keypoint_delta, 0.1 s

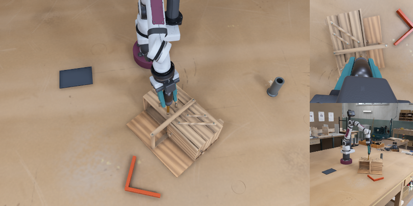R 37 845 488, 13 99 -7, -88 8 -47, 33. Camera 1090, -1 87 49, 100 1 0

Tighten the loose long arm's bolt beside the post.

R500502500471503485529497516
